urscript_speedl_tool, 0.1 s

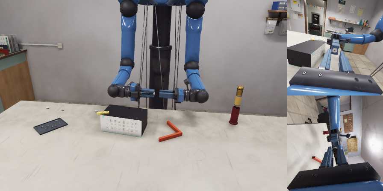R 56 461 1112, 99 1 -12, 1 -100 0, 17. L 108 460 1106, -99 -1 12, 12 0 99, 27. Base. Camera 609, 1 39 92, 100 -1 0

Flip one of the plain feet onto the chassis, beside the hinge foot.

speedl(in_tool([0.002, 0.107, -0.001, 0.00, 0.00, 0.00]), a=5) # right
rq_move(225) # right
speedl(in_tool([0.107, 0.001, 0.001, 0.00, 0.00, 0.00]), a=5) # left
rq_move(180) # left
set_base([0.000, 0.000, 0.00])
